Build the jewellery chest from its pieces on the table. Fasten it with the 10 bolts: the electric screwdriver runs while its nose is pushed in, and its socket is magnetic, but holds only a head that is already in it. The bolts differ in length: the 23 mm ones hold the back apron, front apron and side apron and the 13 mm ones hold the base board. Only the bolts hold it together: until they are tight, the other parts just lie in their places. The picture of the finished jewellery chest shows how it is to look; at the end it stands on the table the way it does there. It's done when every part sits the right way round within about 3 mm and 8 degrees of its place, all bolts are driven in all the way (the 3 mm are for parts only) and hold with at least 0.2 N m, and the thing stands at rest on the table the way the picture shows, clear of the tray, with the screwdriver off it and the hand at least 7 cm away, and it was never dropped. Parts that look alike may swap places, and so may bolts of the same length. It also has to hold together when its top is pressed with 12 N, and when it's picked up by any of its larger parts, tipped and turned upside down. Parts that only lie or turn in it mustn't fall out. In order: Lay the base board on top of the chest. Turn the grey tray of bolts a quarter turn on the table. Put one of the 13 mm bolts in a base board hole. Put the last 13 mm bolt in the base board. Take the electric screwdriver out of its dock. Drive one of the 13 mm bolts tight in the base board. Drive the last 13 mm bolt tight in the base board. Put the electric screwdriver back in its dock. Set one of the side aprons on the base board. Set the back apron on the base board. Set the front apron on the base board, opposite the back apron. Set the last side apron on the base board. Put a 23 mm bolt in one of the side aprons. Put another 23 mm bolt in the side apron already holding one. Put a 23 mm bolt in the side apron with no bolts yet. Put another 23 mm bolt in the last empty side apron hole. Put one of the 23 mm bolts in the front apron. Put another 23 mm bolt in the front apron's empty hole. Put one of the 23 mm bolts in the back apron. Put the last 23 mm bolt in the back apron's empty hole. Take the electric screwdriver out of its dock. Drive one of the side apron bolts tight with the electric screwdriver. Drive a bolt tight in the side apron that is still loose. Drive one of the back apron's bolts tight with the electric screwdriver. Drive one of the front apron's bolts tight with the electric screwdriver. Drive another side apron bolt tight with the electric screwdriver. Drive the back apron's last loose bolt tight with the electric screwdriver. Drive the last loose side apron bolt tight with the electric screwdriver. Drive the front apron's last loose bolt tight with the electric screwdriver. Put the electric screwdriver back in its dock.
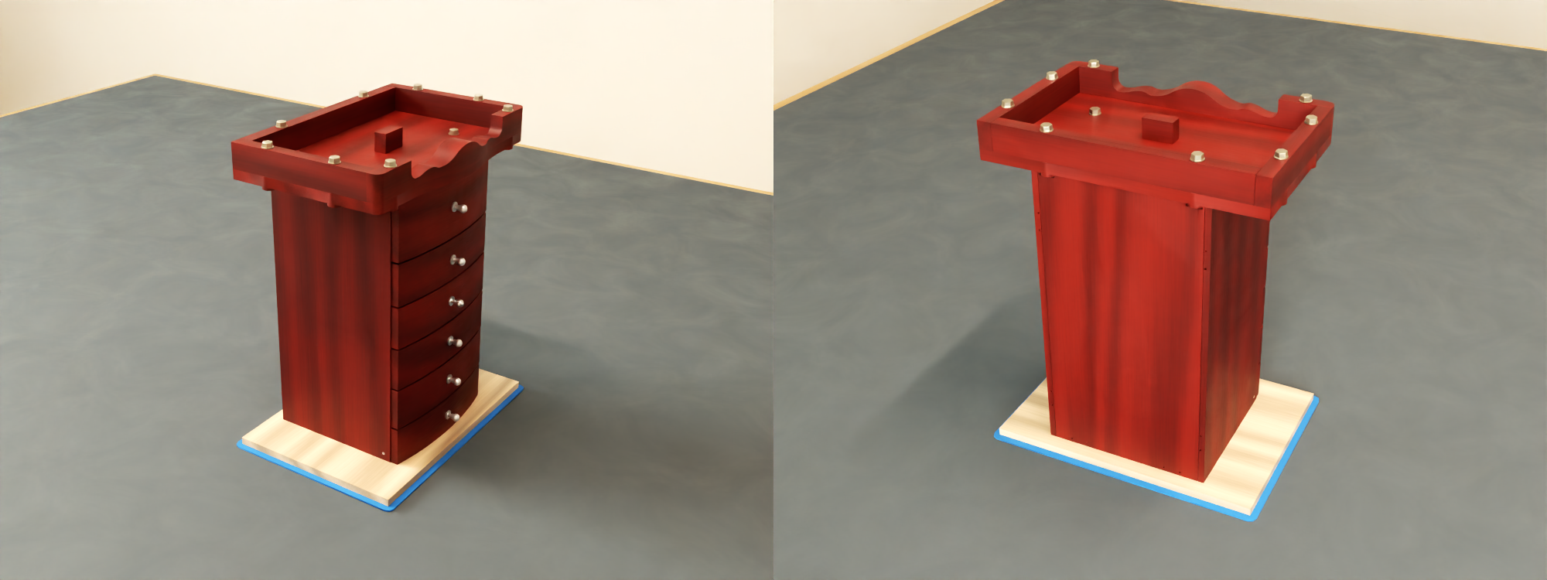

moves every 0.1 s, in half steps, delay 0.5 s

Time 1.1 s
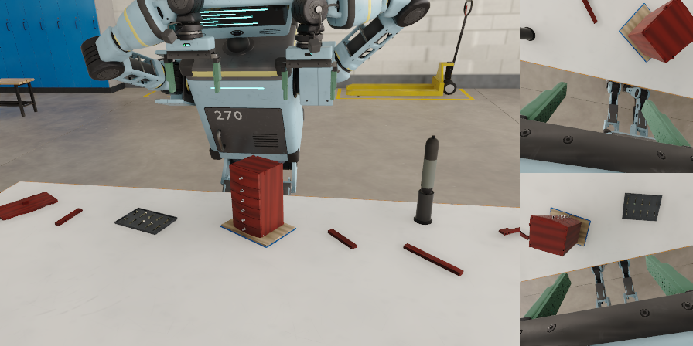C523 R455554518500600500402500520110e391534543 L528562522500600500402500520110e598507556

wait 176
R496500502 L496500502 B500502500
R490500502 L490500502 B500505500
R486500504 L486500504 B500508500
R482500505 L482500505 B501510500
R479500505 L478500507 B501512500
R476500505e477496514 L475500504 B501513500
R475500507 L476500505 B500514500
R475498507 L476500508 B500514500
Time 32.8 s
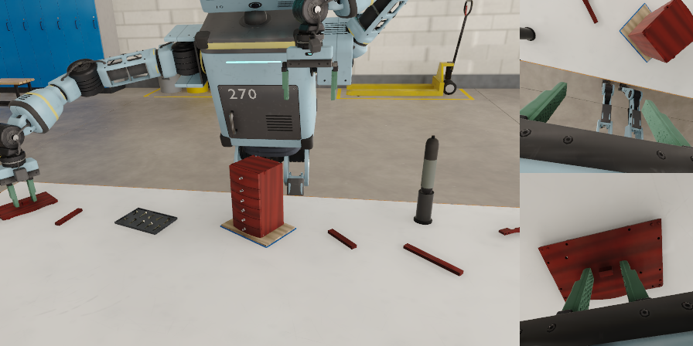C523 R312640542500600500570500572036e354555599 L528562522500600500402500520110e598485548

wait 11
R499492499
R499478499
R504468496
R512464495497502500500
R534462493500508500500
R559462488500514500500
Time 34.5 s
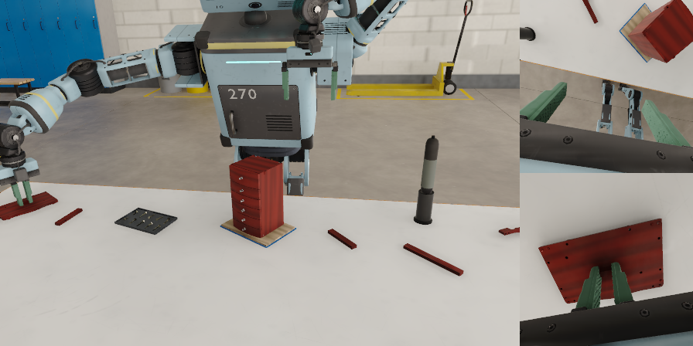C523 R312640542500600500570500572017e354555599 L528562522500600500402500520110e598485548

R578464485500516500500
R588464483500520500500
R592466481501524499500e498482514
R592470481500524497500
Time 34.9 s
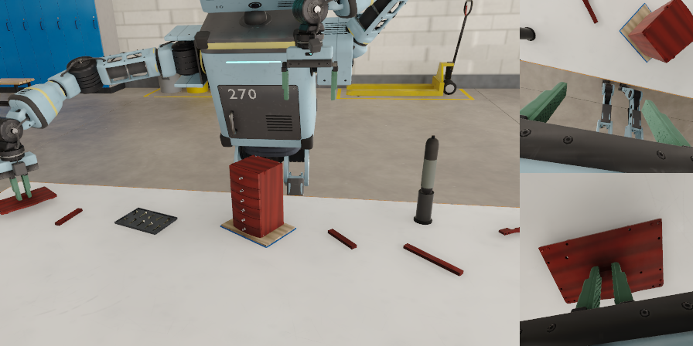C523 R313634542500600500570501571017e353553602 L528562522500600500402500520110e598485548

R592470481500524497500
R594470480501524499500
R594470477500522500500
R592472478500522500500
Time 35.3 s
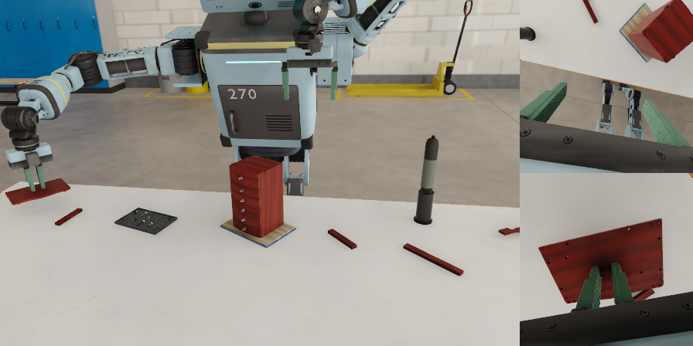C523 R329626539499600500578501562017e352549609 L528562522500600500402500520110e598485548

R591472477500524500500
R589472476501524499500
R591472474501524499500
R592472475500522500500
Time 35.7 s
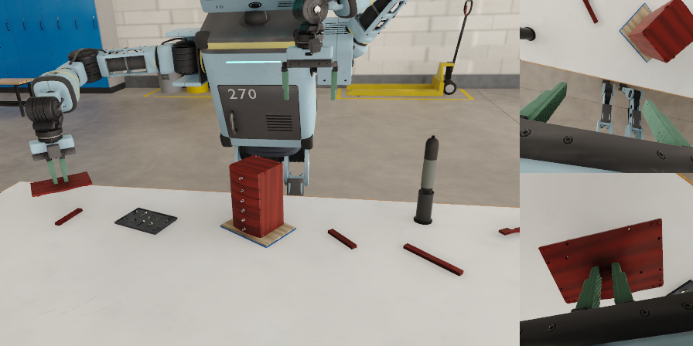C523 R350619534500600500589500546017e352547609 L528562522500600500402500520110e598485548

R594472477500522500500e513488450
R594472477500524500500
R591476477500524500500
R592482481501522499500
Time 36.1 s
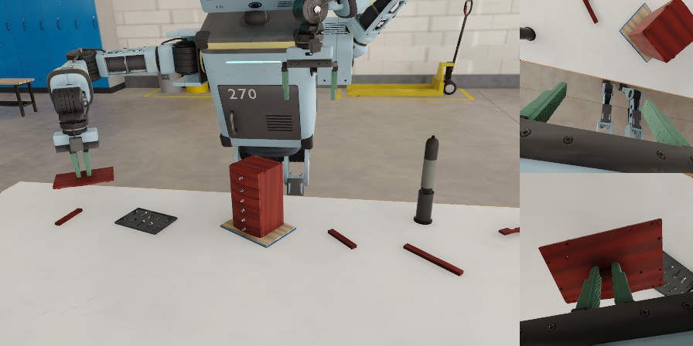C523 R370613529499600500595501530017e353546603 L528562522500600500402500520110e598485548

R594474480499522499500e525488436
R594472480499524499500
R595474478500524500500
R595474475500524500500
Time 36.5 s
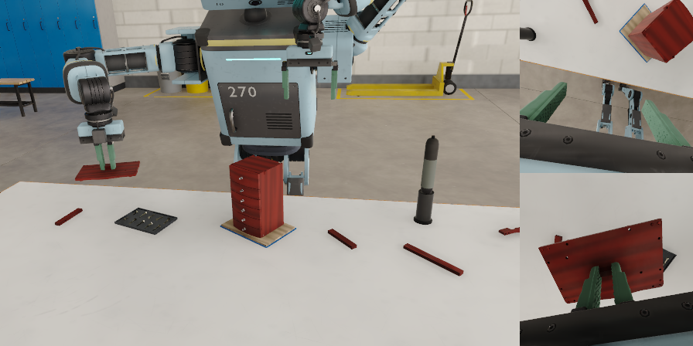C523 R391606524499600500599501513017e355544592 L528562522500600500402500520110e598483548

R592478475501522499500e549484431
R591474474500522500500
R592470475500524500500
R592472475500524500500
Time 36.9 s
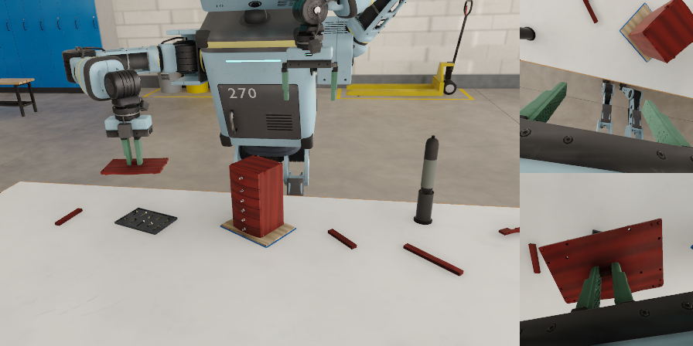C523 R412602519500600500600500495017e361543578 L528563522500600500402500520110e598485547

R591474474499522499500
R592478475499522499500
R592480475500522500500e575482449
R591482477500522500500
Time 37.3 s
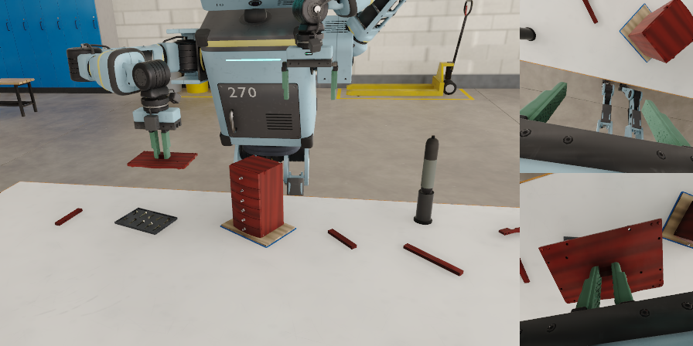C523 R432596514499600501597501477017e372539562 L528562522500600500402500520110e598484548

R594482477499524499500
R596482477499524499500
R596482477500522500500
R595486475500522500500
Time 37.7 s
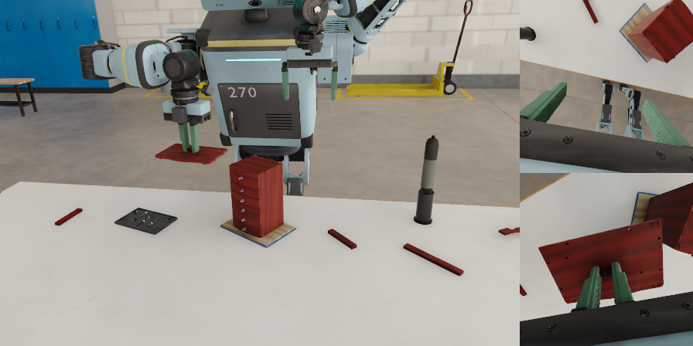C523 R453590508500600501592500460017e387537549 L528562522500600500402500520110e598484547

R583492480499518499500
R563500487499512499500
R538510494
R516520501500502500500
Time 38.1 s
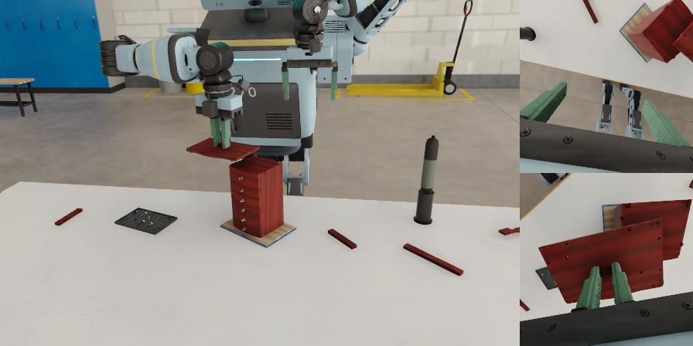C523 R474586503500600501583500444017e406533539 L528562522500600500402500520110e598484547

R503518503500502500500
hold
hold
hold
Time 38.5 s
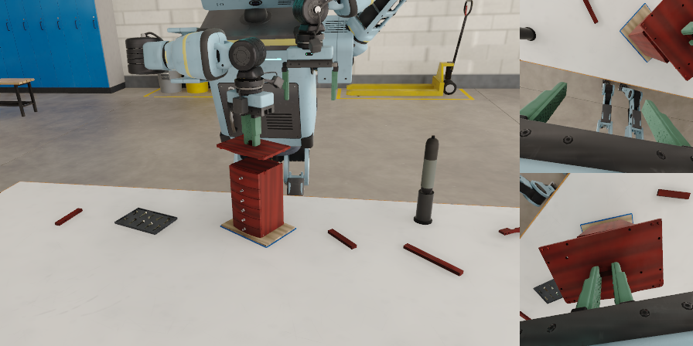C523 R492584499500600501575501434017e423532535 L529562522500600500402500520110e598484547

hold
hold
hold
hold
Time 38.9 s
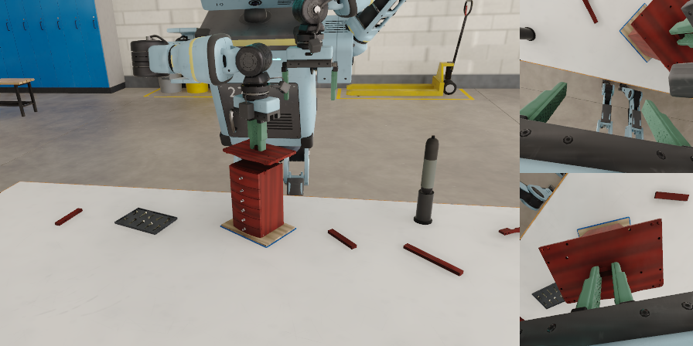C523 R494588499500600501574500433017e425534534 L528562522500600500402500520110e598484547

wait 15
R496508496
R491520492
R490524493
R493522496497500500500
R497516497
R499510499499500499500
R500508500
R499508501
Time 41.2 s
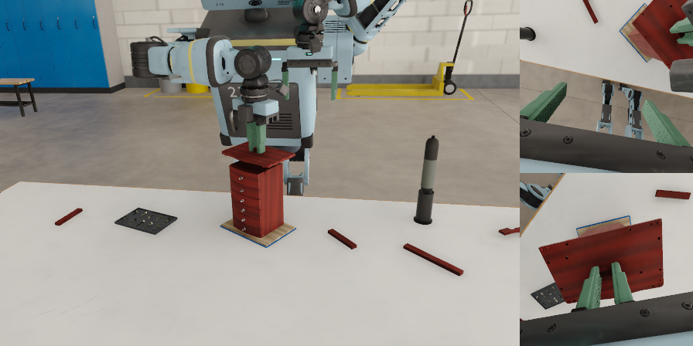C523 R493590498500600501574501433017e425535534 L529562522500600500402500520110e598484547

R499506501
hold
hold
hold
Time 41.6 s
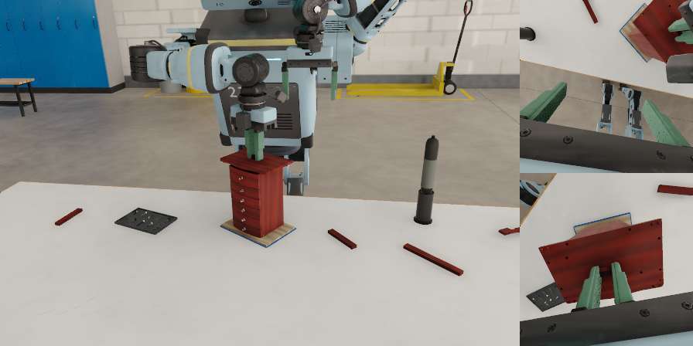C523 R492593498500600499574499433017e423537534 L529562522500600500402500520110e598484547

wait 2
R497504497
R497506494
R494508495
R496504496
R498504496
R501504496
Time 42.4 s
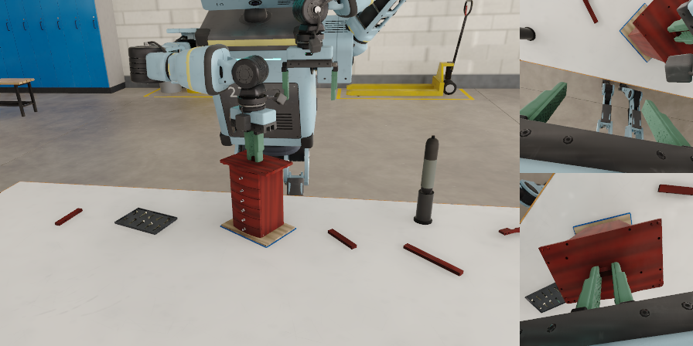C523 R492594498501600499574499433017e423538534 L529562522500600500402500520110e598484547

R501504499
R501502501
hold
R499502501
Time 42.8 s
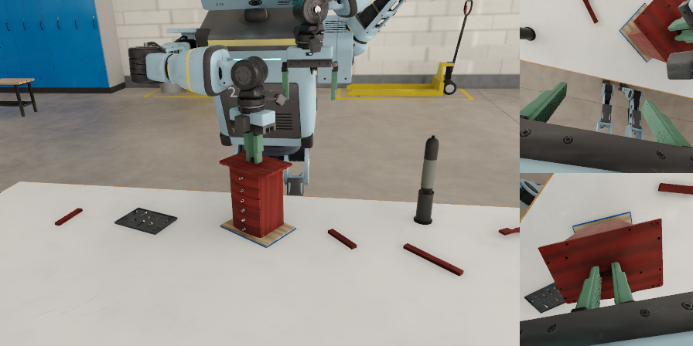C523 R492595497501600500574499433017e423538534 L529562522500600500402500520110e598484547

R499500499
R497500497
R498502496
hold
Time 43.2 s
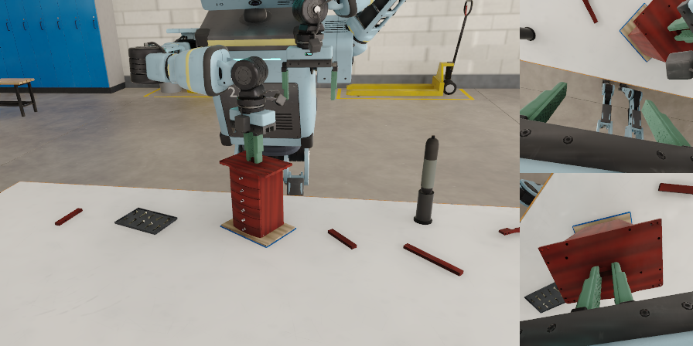C523 R492595497501600500574499433017e423538534 L528562522500600500402500520110e598484547

R501502496
hold
R501502499
hold
R500502500
hold
R499504499
hold
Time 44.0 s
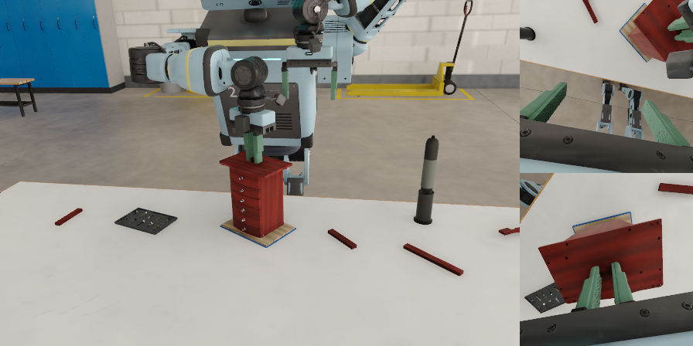C523 R492595497501600500574499433017e423538534 L528562522500600500402500520110e598484547

R500504497
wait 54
R500504497500500500517
hold
hold
hold
R499496501
R499484501
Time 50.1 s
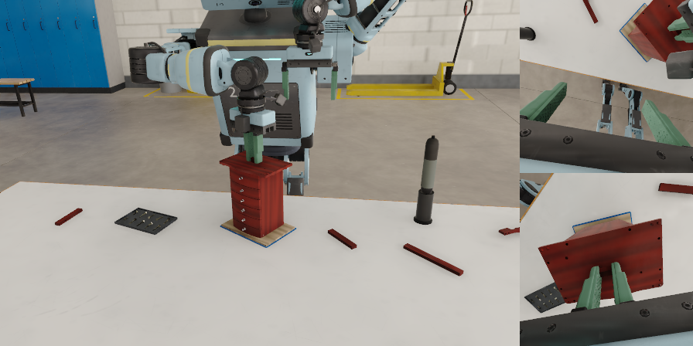C523 R492595497501600500574499433017e423538534 L528562522500600500402500520110e598484547

R499472499
R496466499500496500504
R487468502500492500507
R468476506500480500500
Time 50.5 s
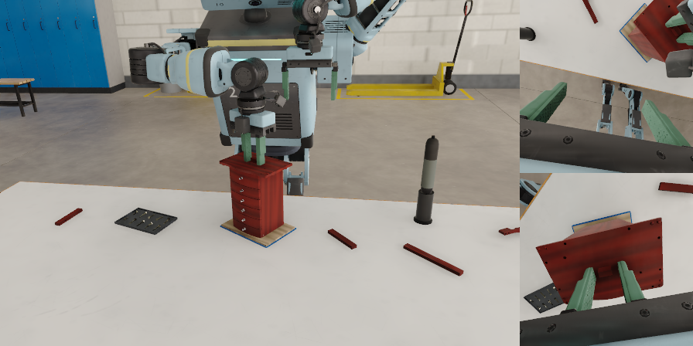C523 R492596497500600500574499433034e423538534 L528562522500600500402500520110e598484547

R448484510500468500509
R428492514500458500500
R416494513500450500508e422494524
R410498513500448500500
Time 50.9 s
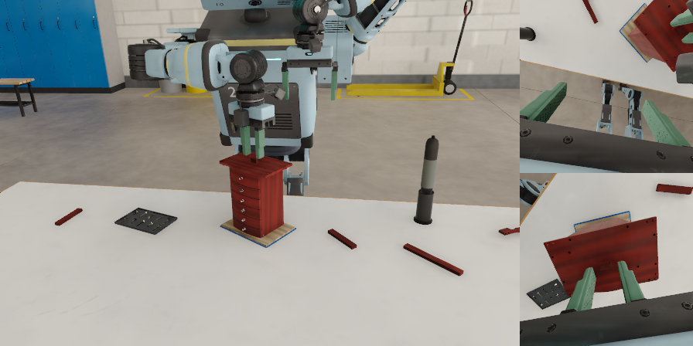C523 R491590497501600500575499433034e423536534 L529562522500600500402500520110e598484547

R411500512500448500509
R411508512501446501500
R411518512501446501509
R413530513500446500500
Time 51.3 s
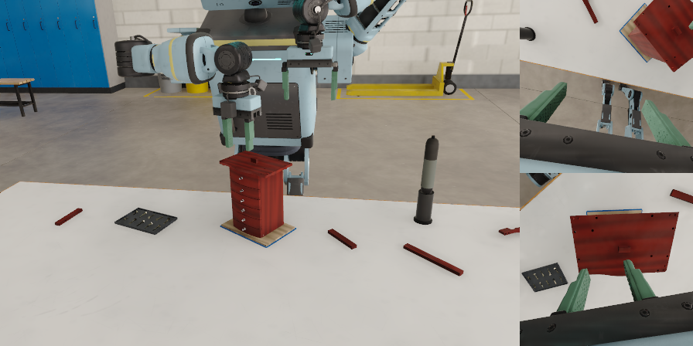C523 R480586499501600499588499452050e412534537 L529562522500600500402500520110e598484547

R416536513500446500508
R421544513500448500500
R430552512500448500509
R437560510500446503500
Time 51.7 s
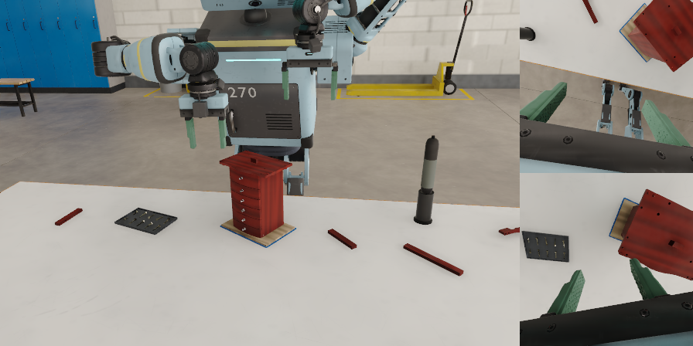C523 R460586502501600499600499491067e395535544 L528562522500600500402500520110e598484548

R444566511499446501509
R450574511500446500500e470526530
R452578508500448500506
R459572506500452500500
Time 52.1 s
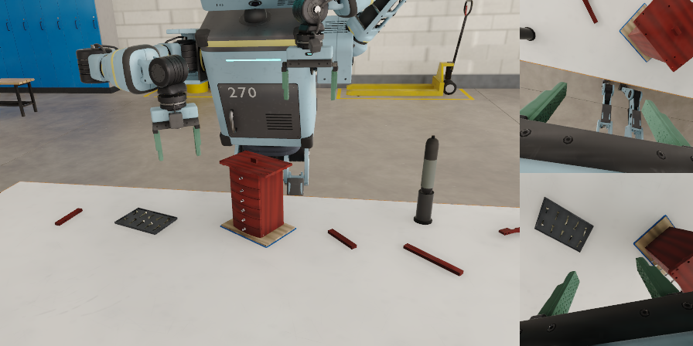C523 R442594504501600500595499531084e381540553 L528562522500600500402500520110e598484548

R468562506500458500500
R479548503500472500500
R486532501500484500500
R493516499
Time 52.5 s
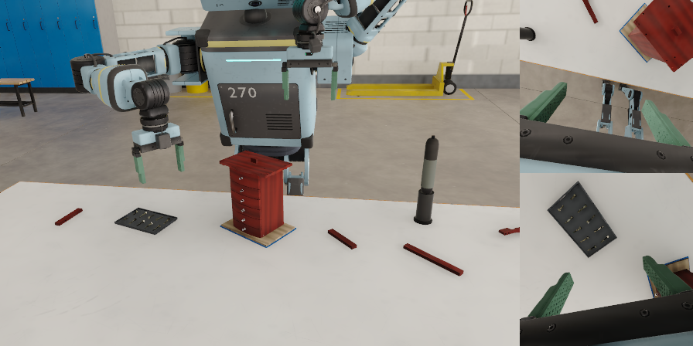C523 R429609507501600500574499567102e373547561 L528562522500600500402500520110e598485548

hold
hold
hold
hold
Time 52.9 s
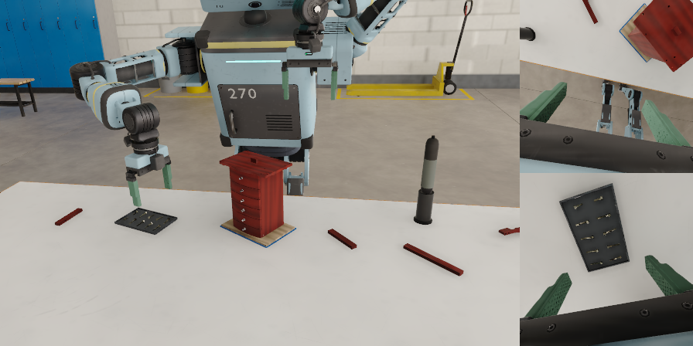C523 R421623508501600500550499586108e370553564 L528562522500600500402500520110e598485548

hold
hold
hold
hold
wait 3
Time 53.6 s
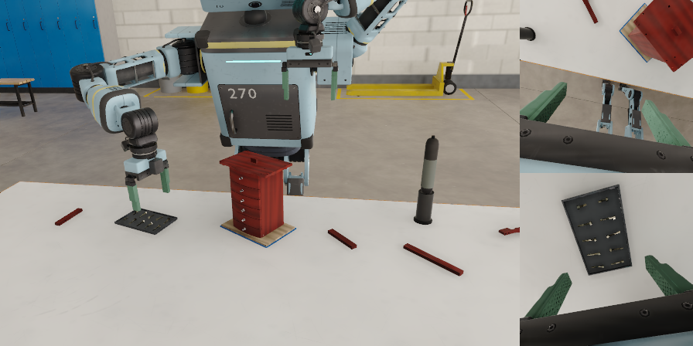C523 R420625508501600500548499588108e370553564 L528562522500600500402500520110e598485548

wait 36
R499502501
R490512505
R481524510
R471538514499498501500
R465548515500498503500
R474546511
R486540506
R494532503
R499526501e504504498
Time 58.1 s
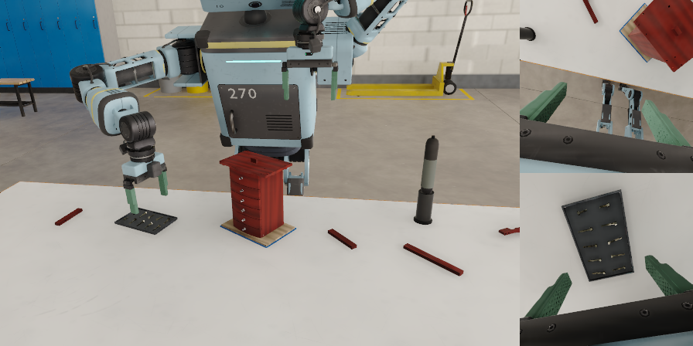C523 R418629509501600500548500588108e369554566 L529562522500600500402500520110e598485548

R500522500
R501518499
R501512501
hold
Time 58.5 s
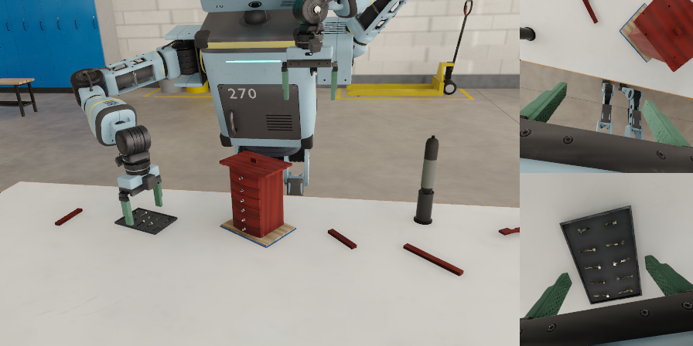C523 R413638511500600500547500588108e368558569 L528562522500600500402500520110e598485548

hold
R500500500500500500460
R500500500500500500460
R500500500500500500460
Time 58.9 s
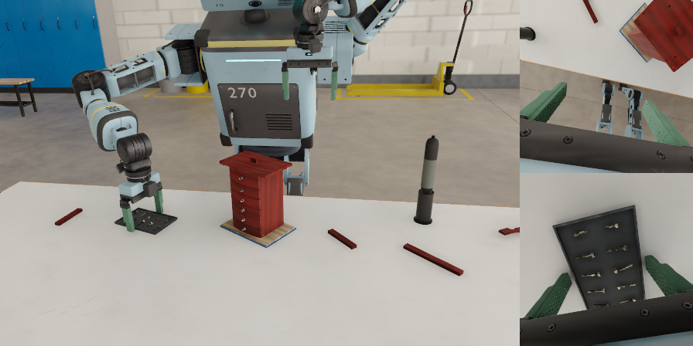C523 R413643512500600500547500588108e369560568 L528562522500600500402500520110e598484547

R500500500500500500490
R500500500500500500490
R500500500500500500490
hold
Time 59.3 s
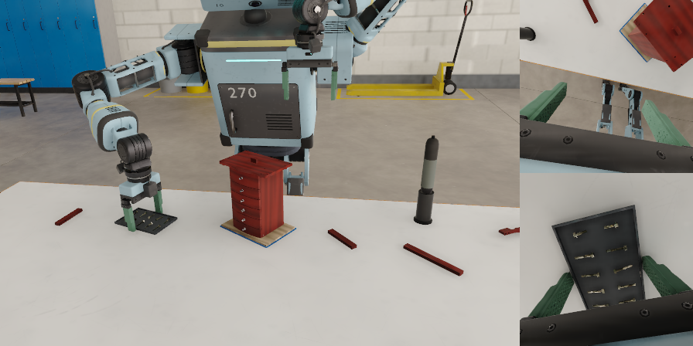C523 R413643512500600500547500588096e369560568 L528562522500600500402500520110e598484548

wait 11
R499498499
R500488497
R500478497
R500474497499496499500
R500474500500490500500
R501478499500484500500
R503482497500480500500
R497490497500478500500
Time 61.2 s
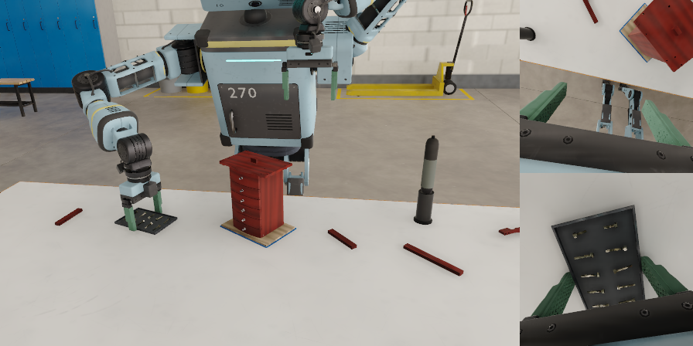C523 R413643512500600501547500588096e369560568 L528562522500600500402500520110e598484548

R496494496500476500500
R493498496500472500500
R491498495500468500500
R490498493500468500500
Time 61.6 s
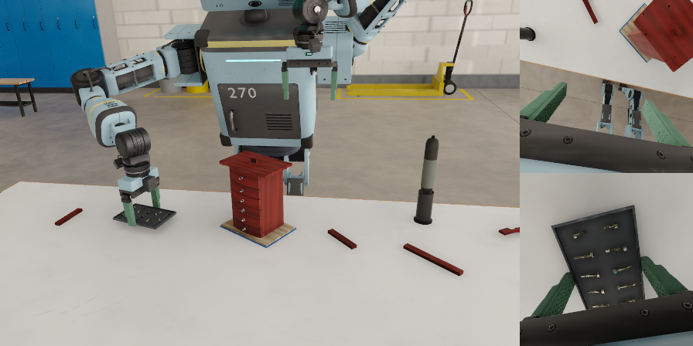C523 R413639511500600500541500591096e368558569 L528562522500600500402500520110e598484548

R491496492500466500500
R493494493500464500500
R493494493499466501500
R490496493499466501500
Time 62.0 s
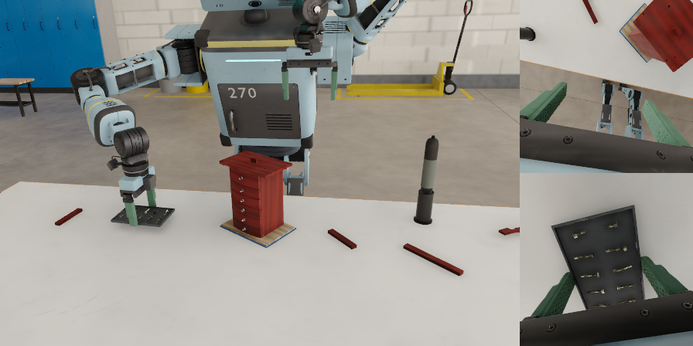C523 R412638511500600501522500598096e368558568 L528562522500600500402500520110e598484548

R490494493500464500500e500492497
R490492493501466499500
R490492491499466499500
R491494492499466499500
